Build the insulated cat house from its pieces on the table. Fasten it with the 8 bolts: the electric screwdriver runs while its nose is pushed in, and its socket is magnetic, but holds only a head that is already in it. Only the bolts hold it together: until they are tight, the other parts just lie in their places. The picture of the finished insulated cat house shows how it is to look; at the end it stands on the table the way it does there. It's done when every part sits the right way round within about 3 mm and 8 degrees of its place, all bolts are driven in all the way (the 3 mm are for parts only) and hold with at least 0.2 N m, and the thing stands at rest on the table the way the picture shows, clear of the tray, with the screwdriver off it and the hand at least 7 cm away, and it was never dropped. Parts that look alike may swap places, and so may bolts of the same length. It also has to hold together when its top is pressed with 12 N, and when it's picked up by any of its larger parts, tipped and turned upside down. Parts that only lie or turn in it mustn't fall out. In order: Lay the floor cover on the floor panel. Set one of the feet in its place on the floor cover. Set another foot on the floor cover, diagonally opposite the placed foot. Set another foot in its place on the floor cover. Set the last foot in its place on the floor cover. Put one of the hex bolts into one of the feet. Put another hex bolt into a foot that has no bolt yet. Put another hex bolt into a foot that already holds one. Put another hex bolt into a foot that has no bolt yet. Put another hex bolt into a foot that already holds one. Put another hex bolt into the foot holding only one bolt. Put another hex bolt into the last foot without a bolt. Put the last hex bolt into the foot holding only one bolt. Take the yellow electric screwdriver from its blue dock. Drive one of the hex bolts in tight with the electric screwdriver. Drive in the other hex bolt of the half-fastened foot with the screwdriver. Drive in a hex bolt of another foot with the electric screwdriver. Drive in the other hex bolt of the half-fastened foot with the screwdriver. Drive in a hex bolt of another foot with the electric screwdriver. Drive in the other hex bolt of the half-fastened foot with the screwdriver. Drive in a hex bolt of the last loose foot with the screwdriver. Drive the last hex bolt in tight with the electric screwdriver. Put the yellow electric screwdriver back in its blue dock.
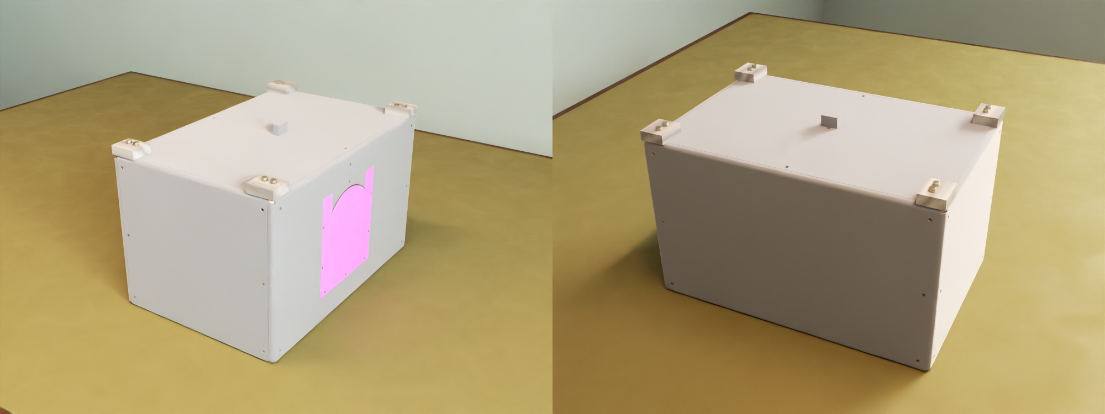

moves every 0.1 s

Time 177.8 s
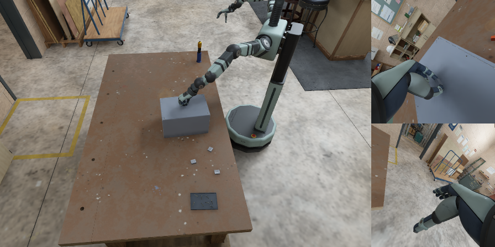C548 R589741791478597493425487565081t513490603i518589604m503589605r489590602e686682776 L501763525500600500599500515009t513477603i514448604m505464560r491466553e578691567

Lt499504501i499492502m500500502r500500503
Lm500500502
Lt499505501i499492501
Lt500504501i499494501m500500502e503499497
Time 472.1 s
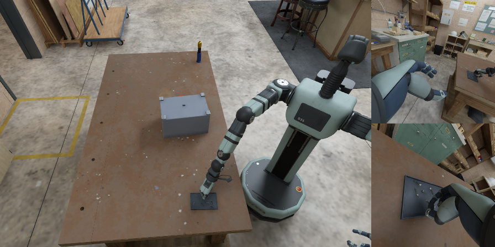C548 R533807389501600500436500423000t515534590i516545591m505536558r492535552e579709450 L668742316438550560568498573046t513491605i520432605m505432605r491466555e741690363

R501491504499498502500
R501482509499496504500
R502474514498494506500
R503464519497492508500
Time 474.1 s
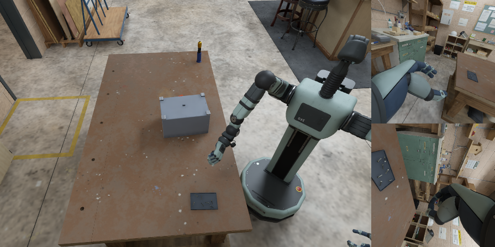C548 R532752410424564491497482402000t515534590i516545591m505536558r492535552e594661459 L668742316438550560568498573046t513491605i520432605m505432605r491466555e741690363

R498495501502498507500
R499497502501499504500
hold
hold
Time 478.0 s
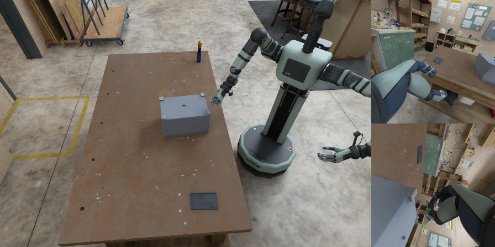C548 R543750514419558492499485401000t515534590i516545591m505536558r492535552e608661560 L678742417439550561570498572046t513491605i520432605m505432605r491466555e751690463

Rt499501499
hold
hold
R500499501500500501500
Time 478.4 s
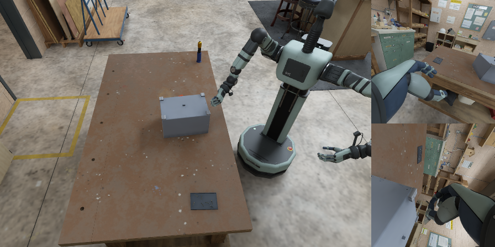C548 R543750514419558492499485401000t515534590i516545591m505536558r492535552e608661560 L678742417439550561570498572046t513491605i520432605m505432605r491466555e751690463

R499499500501500503500t500501500
R498498499502499505500
R497497498503499509500
R495497496504498512500
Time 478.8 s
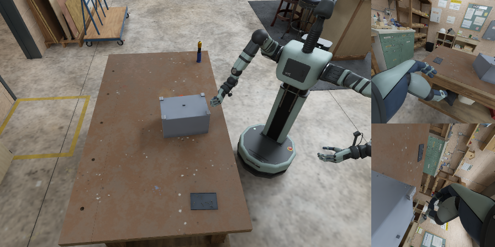C548 R542749513414551493501488401000t515534590i516545591m505536558r492535552e609662558 L678742417439550561570498572046t513491605i520432605m505432605r491466555e751690463

R495498494504498514500
R494500494505498515500
R495502493505498516500
R496506493505498514500
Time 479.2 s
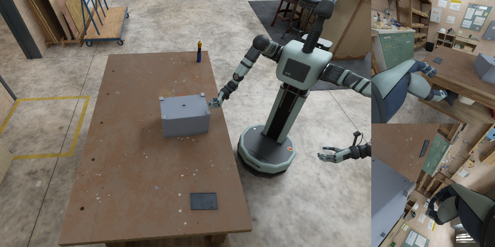C548 R539749510406534493506495400000t515534590i516545591m505536558r492535552e610667552 L678742417439550561570498572046t513491605i520432605m505432605r491466555e751690463

R497510494504499512500
R497512496503499509500
R498513498502500506500
R500512500501500503500
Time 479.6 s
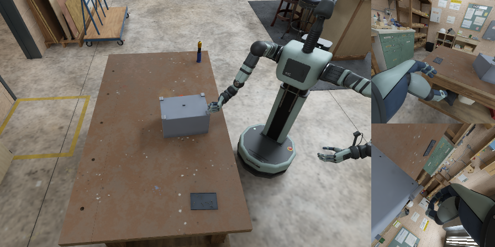C548 R538754507402521493507501400000t515534590i516545591m505536558r492535552e608674548 L678742417439550561570498572046t513491605i520432605m505432605r491466555e751690463

R500508501
R500504502
hold
hold
R500500501
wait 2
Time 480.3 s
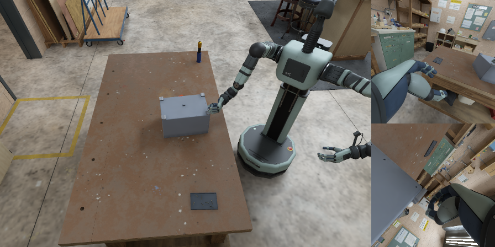C548 R538756507402520493507501400000t515534590i516545591m505536558r492535552e607676548 L678742417439550561570498572046t513491605i520432605m505432605r491466555e751690463

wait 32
Rt501501499
hold
hold
Rt500501500
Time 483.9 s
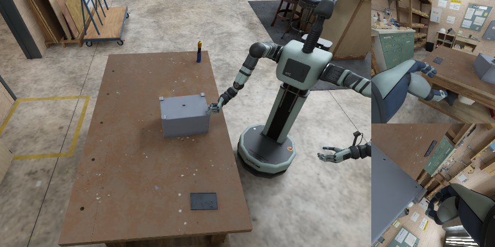C548 R538756507402520493507501400000t515534590i516545591m505536558r492535552e607676548 L678742417439550561570498572046t513491605i520432605m505432605r491466555e751690463

hold
hold
hold
hold
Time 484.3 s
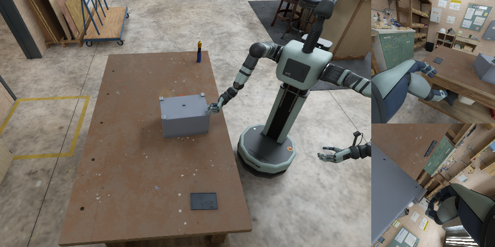C548 R538756507402520493507501400000t515534590i516545591m505536558r492535552e607676548 L678742417439550561570498572046t513491605i520432605m505432605r491466555e751690463

hold
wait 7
R501501501498500498500
R501503501496500496500
R501504501496500496500
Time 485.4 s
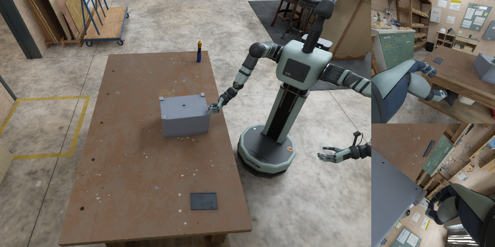C548 R538757507403524492507498400000t515534590i516545591m505536558r492535552e606677548 L678742417439550561570498572046t513491605i520432605m505432605r491466555e751690463

R500503501498500497500
R500502501
hold
hold
R500499501
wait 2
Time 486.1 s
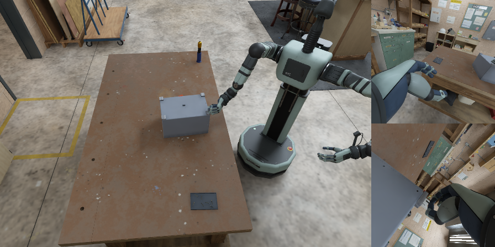C548 R538758506404525492507497400000t515534590i516545591m505536558r492535552e606677548 L678742417439550561570498572046t513491605i520432605m505432605r491466555e751690463

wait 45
R500499502501500500500
R500500502505501501500
R500500502506501502500
R500499501503500501500
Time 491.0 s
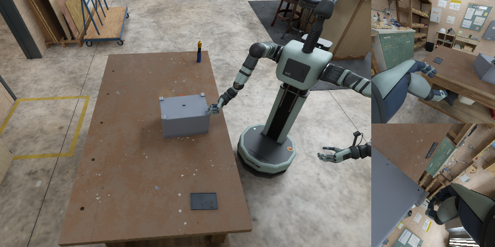C548 R538758507403524494506503400000t515534590i516545591m505536558r492535552e607677548 L678742417439550561570498572046t513491605i520432605m505432605r491466555e751690463

hold
hold
hold
hold
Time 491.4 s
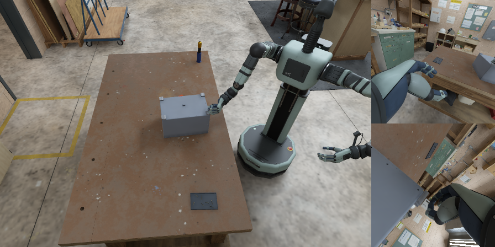C548 R538758507403524494507503400000t515534590i516545591m505536558r492535552e607676548 L678742417439550561570498572046t513491605i520432605m505432605r491466555e751690463

hold
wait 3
Ri500499500
hold
hold
